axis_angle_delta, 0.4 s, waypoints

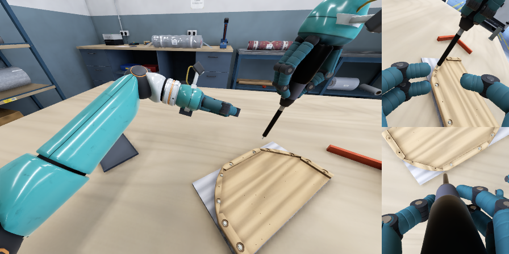R 505 -144 199, -3 12 -99, -26 96 12, 17, tips 0 -17 144, 12 20 146, -12 15 146. L 492 -31 140, 14 -95 -29, -88 -26 39, 32, tips 0 25 129, 12 -24 131, -12 -24 130. Base. Head 12 36. Camera 194 18 298, 79 16 -59, 20 -98 0

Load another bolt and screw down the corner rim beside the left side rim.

right position: -0.6 -0.8 -2.7; rotation: -0.99 -0.14 -0.05 6.4; gripper: 0.2; thumb: 0.0 2.8 -1.5; index: 0.0 -3.1 -1.6; middle: 0.0 -1.5 -0.6
left position: -2.1 -3.6 5.8; rotation: 0.09 -1.00 -0.01 22.1; gripper: 5.1; thumb: 0.0 1.0 0.4; index: 0.0 -1.4 0.8; middle: 0.0 -1.4 0.8
base: 0.0 0.0 0.0
head: -0.1 0.0
